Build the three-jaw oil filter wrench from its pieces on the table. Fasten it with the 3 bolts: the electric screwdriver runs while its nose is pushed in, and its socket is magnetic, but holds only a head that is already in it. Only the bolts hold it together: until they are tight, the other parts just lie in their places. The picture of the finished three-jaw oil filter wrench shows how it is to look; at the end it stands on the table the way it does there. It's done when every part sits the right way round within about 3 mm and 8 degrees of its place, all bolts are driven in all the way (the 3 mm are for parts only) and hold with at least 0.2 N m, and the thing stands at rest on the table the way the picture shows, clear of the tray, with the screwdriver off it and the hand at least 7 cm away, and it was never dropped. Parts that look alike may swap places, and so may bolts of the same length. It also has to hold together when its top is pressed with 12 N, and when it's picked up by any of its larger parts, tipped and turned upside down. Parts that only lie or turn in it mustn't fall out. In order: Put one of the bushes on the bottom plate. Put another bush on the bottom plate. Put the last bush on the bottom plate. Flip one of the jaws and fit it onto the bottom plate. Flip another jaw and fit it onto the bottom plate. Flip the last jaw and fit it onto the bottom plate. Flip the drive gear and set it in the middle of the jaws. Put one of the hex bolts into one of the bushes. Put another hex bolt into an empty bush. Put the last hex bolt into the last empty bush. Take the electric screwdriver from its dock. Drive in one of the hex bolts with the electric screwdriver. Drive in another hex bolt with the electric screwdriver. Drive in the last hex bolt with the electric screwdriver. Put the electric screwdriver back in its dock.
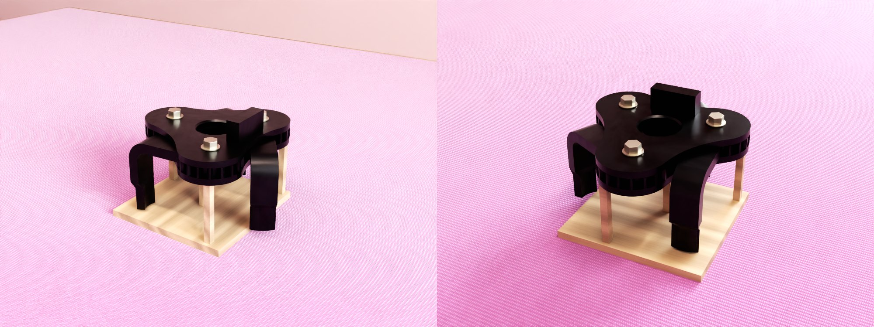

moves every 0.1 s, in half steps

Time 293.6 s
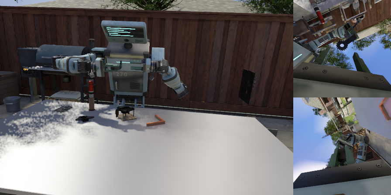C516 R458542559600500500500597526020e344544609 L476537575400500501499442418072e571588616

R522500500
R512500499
hold
hold
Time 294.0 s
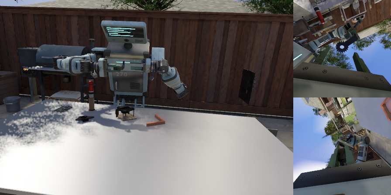C516 R461542559600500500500597526020e346544607 L476537575400500501499442418072e571588616

hold
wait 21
L498500500500500500497
L492500501
L484500501500500500492
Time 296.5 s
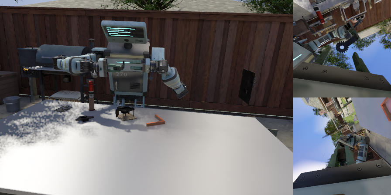C516 R461542559600500500500597526020e346544607 L474537575400500501499442418062e570588616

L470500503
L458498502500498502500
L460498502
L468500501
